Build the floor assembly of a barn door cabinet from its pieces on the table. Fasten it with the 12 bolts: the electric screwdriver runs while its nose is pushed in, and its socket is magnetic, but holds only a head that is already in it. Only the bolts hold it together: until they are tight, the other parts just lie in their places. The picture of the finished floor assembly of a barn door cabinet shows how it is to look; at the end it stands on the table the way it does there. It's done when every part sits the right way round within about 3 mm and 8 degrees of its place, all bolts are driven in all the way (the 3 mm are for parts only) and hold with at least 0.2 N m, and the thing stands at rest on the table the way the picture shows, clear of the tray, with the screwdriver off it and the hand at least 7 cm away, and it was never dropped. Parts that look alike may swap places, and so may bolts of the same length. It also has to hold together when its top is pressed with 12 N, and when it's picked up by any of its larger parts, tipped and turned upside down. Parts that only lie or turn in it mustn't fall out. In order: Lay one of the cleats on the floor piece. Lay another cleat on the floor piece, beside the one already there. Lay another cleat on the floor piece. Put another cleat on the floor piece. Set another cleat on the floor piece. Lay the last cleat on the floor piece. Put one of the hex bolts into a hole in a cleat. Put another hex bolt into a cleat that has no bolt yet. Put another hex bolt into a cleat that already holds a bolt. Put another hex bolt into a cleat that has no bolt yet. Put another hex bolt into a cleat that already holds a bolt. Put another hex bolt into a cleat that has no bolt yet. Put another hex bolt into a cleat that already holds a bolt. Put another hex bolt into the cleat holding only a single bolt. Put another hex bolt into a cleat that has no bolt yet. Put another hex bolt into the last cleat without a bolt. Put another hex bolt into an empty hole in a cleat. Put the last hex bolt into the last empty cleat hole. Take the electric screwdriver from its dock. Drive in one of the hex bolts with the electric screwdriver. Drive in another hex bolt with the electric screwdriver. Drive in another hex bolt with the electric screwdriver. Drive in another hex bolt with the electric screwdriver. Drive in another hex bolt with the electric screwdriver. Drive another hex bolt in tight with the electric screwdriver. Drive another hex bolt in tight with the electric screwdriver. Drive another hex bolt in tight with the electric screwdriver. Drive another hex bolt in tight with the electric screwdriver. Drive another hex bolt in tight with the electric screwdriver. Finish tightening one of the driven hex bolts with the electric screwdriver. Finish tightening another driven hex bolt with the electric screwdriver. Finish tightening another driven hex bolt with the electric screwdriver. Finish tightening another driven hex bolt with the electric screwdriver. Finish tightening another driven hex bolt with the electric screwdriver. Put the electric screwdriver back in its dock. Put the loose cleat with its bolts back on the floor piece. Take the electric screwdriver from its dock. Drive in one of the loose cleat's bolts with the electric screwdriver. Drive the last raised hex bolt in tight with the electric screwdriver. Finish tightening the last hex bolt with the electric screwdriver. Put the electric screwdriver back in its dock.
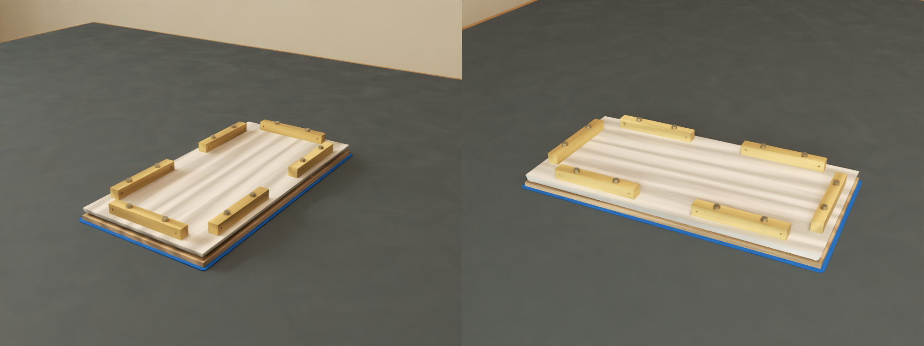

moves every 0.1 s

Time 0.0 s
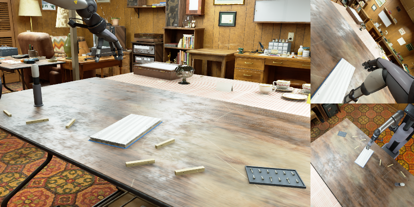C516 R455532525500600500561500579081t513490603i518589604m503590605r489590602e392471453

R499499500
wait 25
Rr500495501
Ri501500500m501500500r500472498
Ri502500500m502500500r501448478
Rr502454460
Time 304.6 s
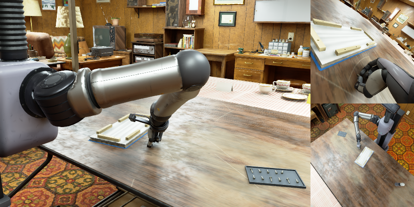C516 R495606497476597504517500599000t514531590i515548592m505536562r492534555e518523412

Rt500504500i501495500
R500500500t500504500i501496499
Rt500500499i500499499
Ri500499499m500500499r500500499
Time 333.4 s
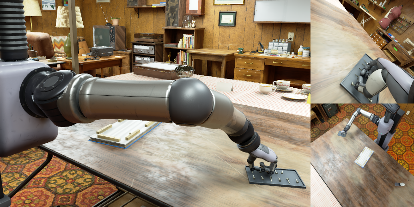C516 R578605450503597524599500489000t514530590i515549592m506536563r492534555e514532383

R499504503
R499502502
hold
hold
hold
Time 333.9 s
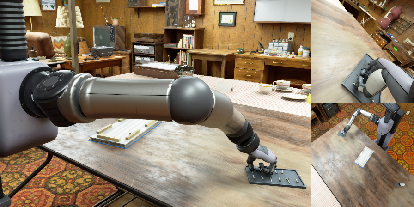C516 R578605450503597524599500489000t514530590i515549591m506536563r492534555e515532384

Rt500503501i500497501
Rt500505500i500496500
Rt500505500i500495500
Rt500504500i500496500
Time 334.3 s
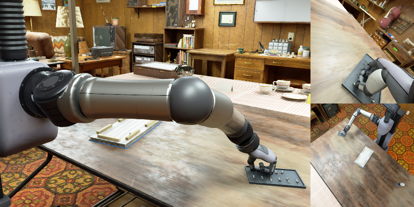C516 R578605450503597524599500489000t514534590i516545591m506536563r492534555e515532384

Rt500500499i500499499m500500499
Rm500500498r500500499
Rr500500498
Rm500500498
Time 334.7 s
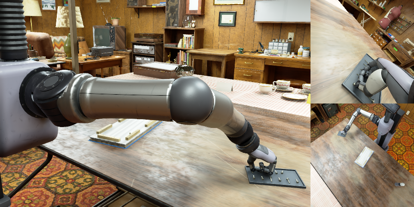C516 R578605450503597524599500489000t514533590i516545591m506536561r492534554e515532384

hold
Rr500500499
Rm500500499
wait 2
R499499499
R498497500499499501500
R497493501498496501500
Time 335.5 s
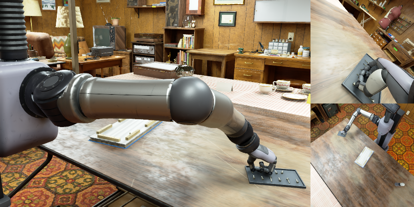C516 R578605450503597524599500489000t514533590i516545591m506536559r492534553e514532384

R496490503496491501500e498502495
R494488506494486500500
R491488508492481500500
R487489511491478499500t501501500
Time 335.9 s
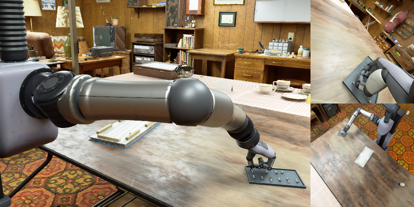C516 R576602451499598518600500502000t514533590i516545591m506536559r492534553e514532383

R482489513490477499500
R476490516490477499500
R471490519490477498500
R466491523490477497500
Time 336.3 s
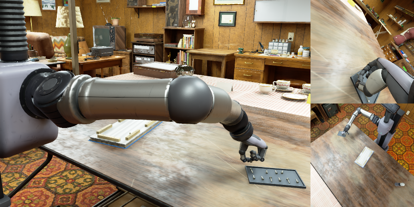C516 R570599455497600507597501526000t515533590i516545591m506536559r492534553e514531383

R462491527490476497500
R458492530490476496500
R454492532491476496500
R451492533492477495500
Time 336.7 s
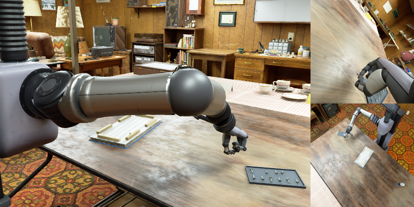C516 R558597464501600496587501550000t515534590i516545591m506536559r492534553e514528386

R448493533492477495500e504488518
R447494533492478494500
R446495534493478494500t499500500
R445495534493479493500
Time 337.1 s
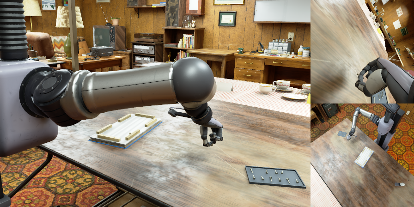C516 R542595474509599489572501569000t515534590i516545591m506536559r492534553e516523392

R445495534494479493500
R444496534494479493500
R444497534495479493500t500501500e499484541
R444497535495479493500
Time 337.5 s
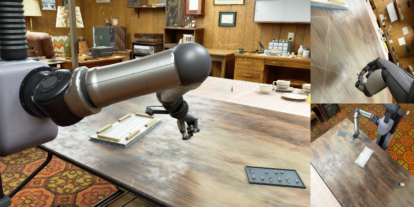C516 R526594485520597485555501584000t514533590i516545591m506536559r492534553e516517404

R444497534496480493500
R444497534496480493500e491488547
R444497533497480492500i500499500
R444497533497479492500
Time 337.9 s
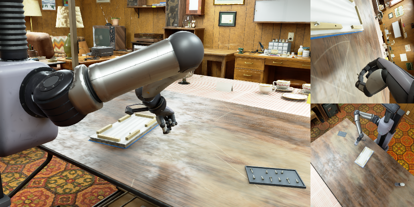C516 R509593495531594486536502593000t514534590i516545591m506536559r492534553e514513419

R443497533498479491500
R443497533498478491500e481492549
R442499533498478491500
R442500533499478491500
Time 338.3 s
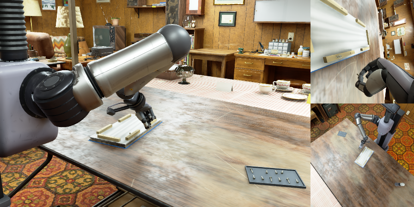C516 R495592505541591491516502599000t514534590i516545591m506536559r492534553e508510434

R443500532500477490500e474499545
R445500531501477490500
R449499530501477490500
R452500528502477490500
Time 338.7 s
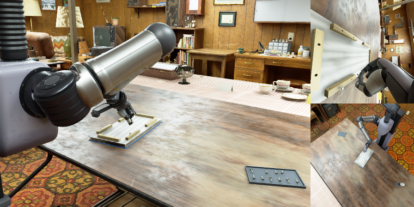C516 R476592516552585504489502599000t514534590i516545591m506536559r492534553e500509448

R455501526502476490500e476503528
R459501523503476490500
R463501520503476490500
R469502516504477490500
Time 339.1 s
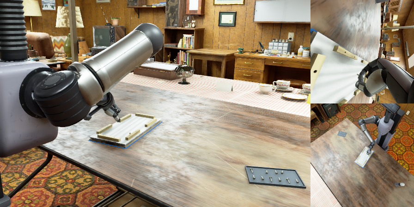C516 R464592525559579520465503594000t514534590i516545591m506536559r492534553e492510456

R473503512505477491500
R480504509505478492500e498507506
R484504506505479493500
R489504504504483494500
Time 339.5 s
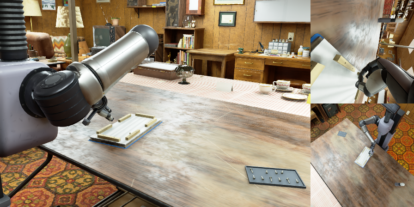C516 R457593529559572536446503584000t514534590i516545591m506536559r492534553e490511459

R493503502504487496500
hold
hold
hold
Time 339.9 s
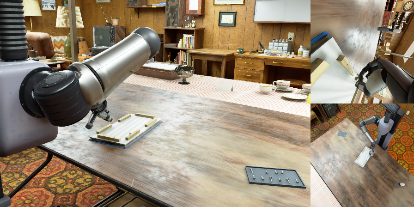C516 R455594530557568546435502576000t514534590i516545591m506536559r492534553e491513459

hold
R499499500
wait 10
R499500500500500499500
hold
hold
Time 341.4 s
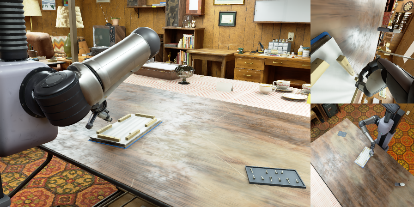C516 R455594530557568547435502576000t514534590i516545591m506536559r492534553e491513459

hold
hold
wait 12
R499500499504500496500
R499502499508501491500
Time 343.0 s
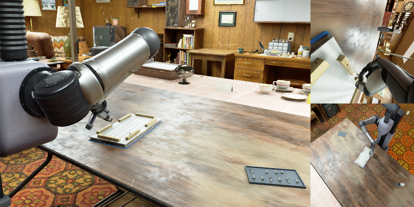C516 R455594530558566548435502576000t514534590i516545591m506536559r492534553e491513460

R498503498513501486500
R497504499516501483500e484516518
R497504499517501482500
R496504499516501483500
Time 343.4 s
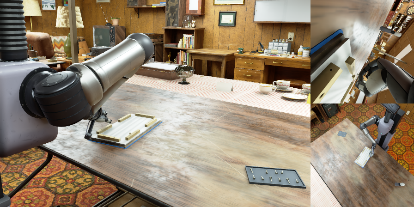C516 R455595530569547556436502577000t514534590i516545591m506536559r492534553e487517464

R497502499512501487500
R497501499
hold
hold
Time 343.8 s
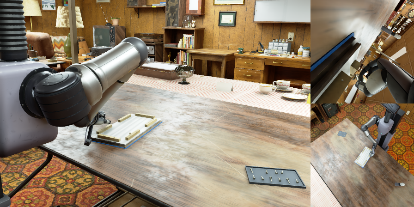C516 R454595530573536559437501578000t514534590i516545591m506536559r492534553e483520468

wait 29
R500500500
R500502499
R500503499
R500503499
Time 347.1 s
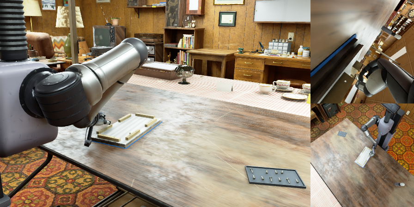C516 R454595530573536559437501578000t514534590i516545591m506536559r492534553e482520468

R500503500
R500503500
R499504500
R499504499
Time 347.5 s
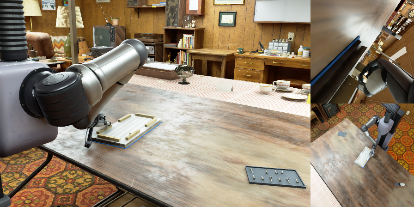C516 R454597530573536559437501578000t514534590i516545591m506536559r492534553e482521469

hold
Ri500499499
hold
hold
